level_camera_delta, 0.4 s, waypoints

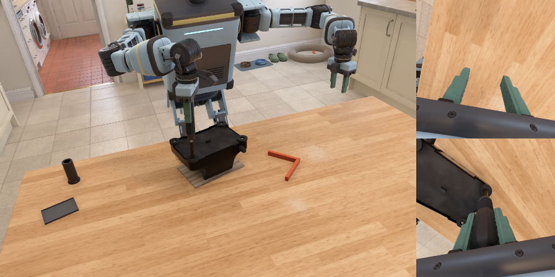R -97 496 930, -5 100 -3, -18 -4 -98, 28. L 514 598 1297, 1 100 0, 46 0 -89, 51. Base. Camera 1550, -4 53 85, 100 7 0

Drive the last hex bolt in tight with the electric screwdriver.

R496505495503500497472 L500500499499500500500 B500500500
